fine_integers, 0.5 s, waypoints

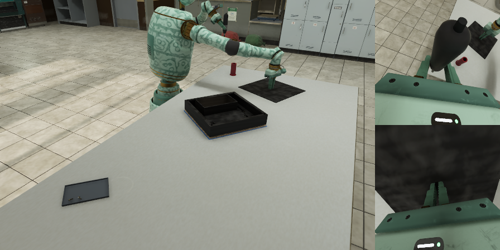R 529 -566 778, 0 0 -100, -96 -27 0, 7. L 473 11 1059, 56 -48 -67, -65 -76 0, 35. Base. Camera -533 -1861 1407, 30 81 -50, 94 -35 0
52900,-56567,77794,-25032,18964,-3,722,47264,1072,105922,24792,-9069,10981,3478,0,0,0

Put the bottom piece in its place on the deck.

52820,-56556,88046,-25003,18964,-29,9,47204,1130,106037,24775,-9064,11009,2578,-1,0,0
